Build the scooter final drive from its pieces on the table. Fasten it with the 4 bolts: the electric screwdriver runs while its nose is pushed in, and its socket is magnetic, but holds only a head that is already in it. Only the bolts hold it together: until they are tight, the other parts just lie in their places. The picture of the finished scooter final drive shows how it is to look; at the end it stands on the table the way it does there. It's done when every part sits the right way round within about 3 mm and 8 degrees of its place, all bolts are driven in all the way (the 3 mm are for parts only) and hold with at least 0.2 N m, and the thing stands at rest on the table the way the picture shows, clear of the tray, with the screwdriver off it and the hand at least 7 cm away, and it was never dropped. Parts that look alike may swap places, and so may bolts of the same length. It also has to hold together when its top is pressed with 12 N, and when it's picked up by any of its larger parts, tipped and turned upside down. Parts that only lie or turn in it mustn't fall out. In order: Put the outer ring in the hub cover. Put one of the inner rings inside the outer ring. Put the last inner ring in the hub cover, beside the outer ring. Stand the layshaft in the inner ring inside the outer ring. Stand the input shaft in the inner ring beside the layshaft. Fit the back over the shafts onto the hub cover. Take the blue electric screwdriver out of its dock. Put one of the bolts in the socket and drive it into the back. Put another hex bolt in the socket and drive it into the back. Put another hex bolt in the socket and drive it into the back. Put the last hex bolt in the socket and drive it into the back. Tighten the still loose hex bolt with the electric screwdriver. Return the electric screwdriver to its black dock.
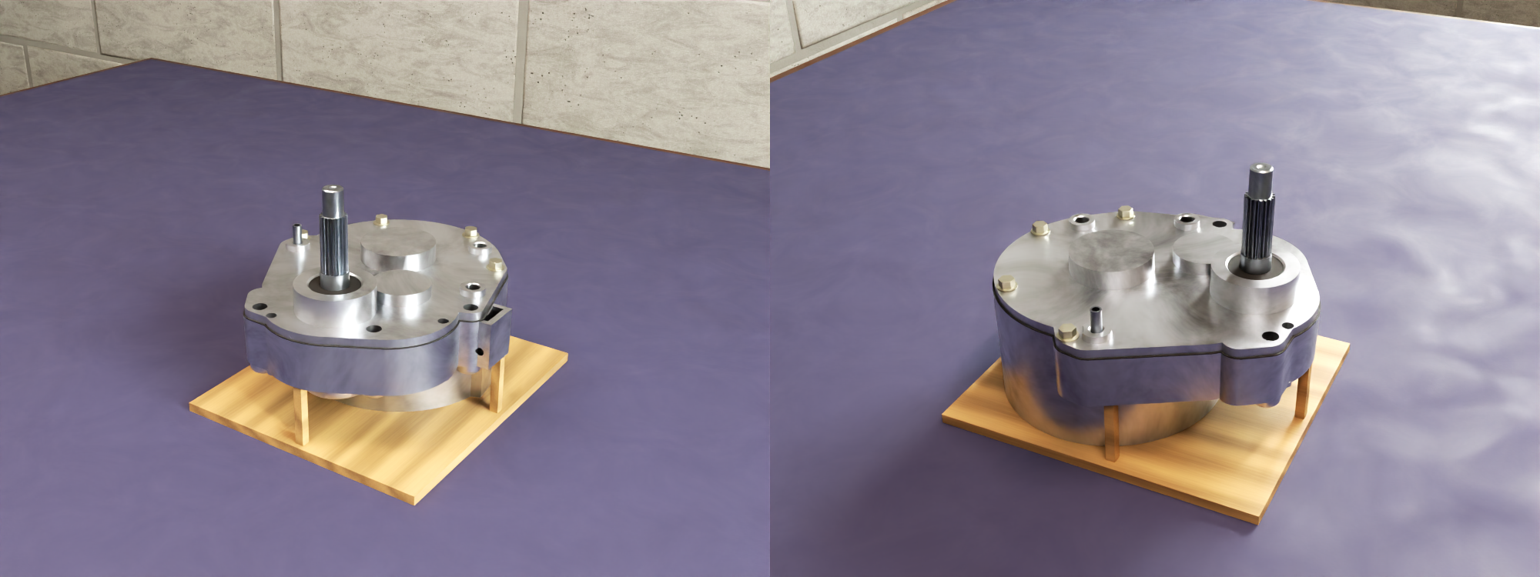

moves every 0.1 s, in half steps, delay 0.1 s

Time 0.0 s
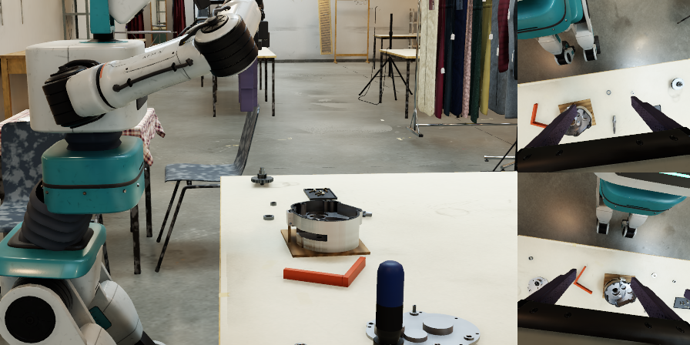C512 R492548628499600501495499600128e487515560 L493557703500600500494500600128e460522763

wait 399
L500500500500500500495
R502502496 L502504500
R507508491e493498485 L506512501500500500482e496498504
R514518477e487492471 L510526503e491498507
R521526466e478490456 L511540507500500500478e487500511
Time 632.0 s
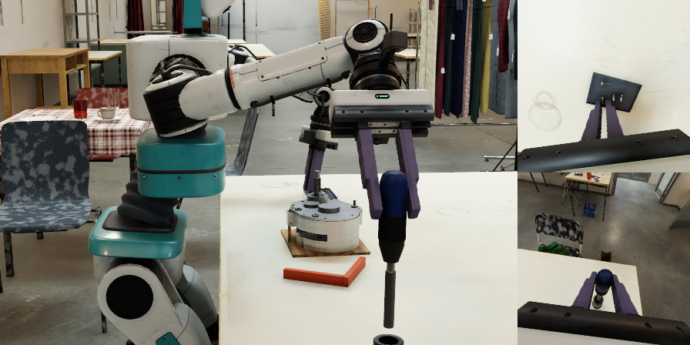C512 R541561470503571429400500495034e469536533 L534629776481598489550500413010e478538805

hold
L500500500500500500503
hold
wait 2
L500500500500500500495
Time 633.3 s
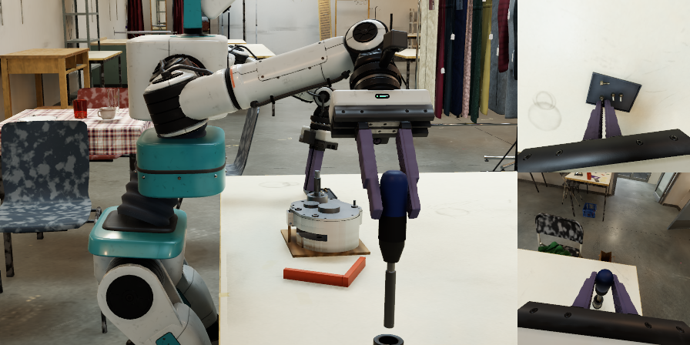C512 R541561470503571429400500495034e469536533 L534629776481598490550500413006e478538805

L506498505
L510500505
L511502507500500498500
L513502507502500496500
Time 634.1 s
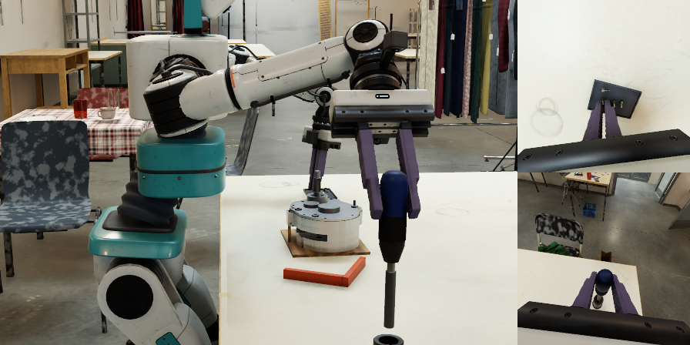C512 R541561470503571429400500495034e469536533 L538629778487599493550500413006e478538805

L502508502510500483500
L500508500505500488500
L500508500
hold
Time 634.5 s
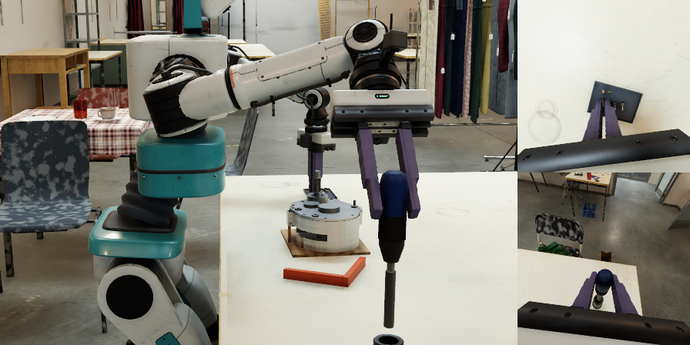C512 R541561470503571429400500495034e469536533 L538631778499600500550500413006e473538806

L500504502500500500500
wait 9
L500500502
hold
hold
L500500500500500500493
hold
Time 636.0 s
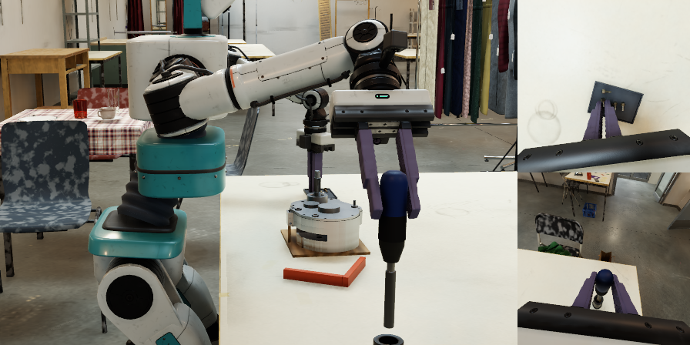C512 R541561470503571429400500496034e469536533 L538631779500600500550500413006e473539806

hold
hold
hold
hold
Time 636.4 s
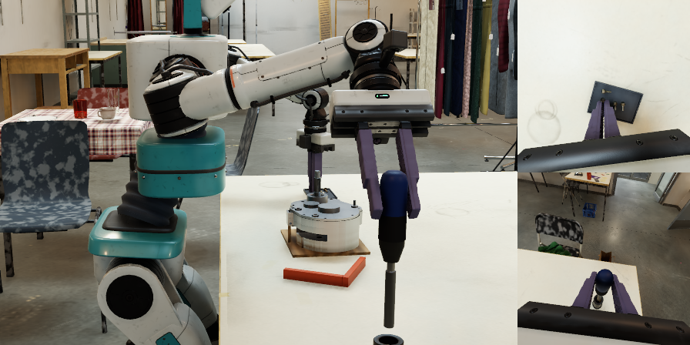C512 R541561470503571429400500495034e469536533 L538631778499600500550500413004e473539806

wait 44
R501498508 L500496500
R502498518500498498500 L500490498
R505496535500496500500 L501480494498504500500
R507496551500492500500 L501472490494508499500
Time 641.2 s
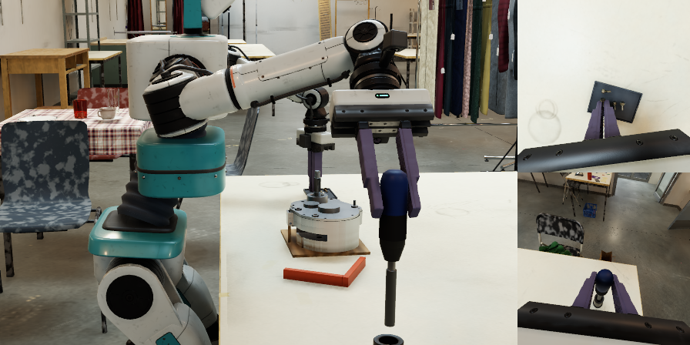C512 R541561472504571429400501495034e468536533 L538630778500600500550500413004e473538806

R512494569500490500500 L504464480490514501500
R512494584500490500500e498510500 L505456468488520501500
R519496592500488500500 L510456457486526501500e508492499
R523496597502486500500 L513462451482528500500
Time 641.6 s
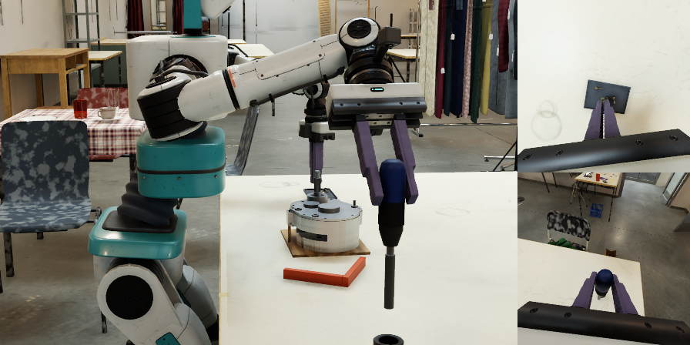C512 R544561489510570429401501487034e467538533 L539621772499600492538493408004e472537806

R523494599502488502500 L513466445480530498500
R521494600500488502500 L512472441480530498500
R521494600500486500500 L514476435480530496500
R521500600502486500500 L516484431480530494500
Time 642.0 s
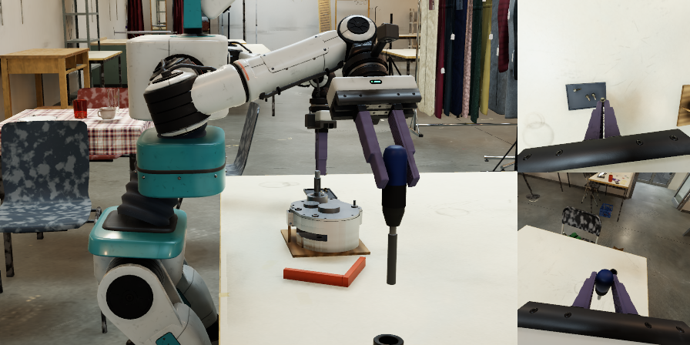C512 R548560507516570430402500478034e469535533 L542614762497598480519481404004e476536806

R521500600502488500500 L516486431480528494500e529494491
R521498602500488500500 L516486431479528492500
R519494602500486500500 L517488429479528492500
R519492598500486500500e547464516 L517490427479528490500
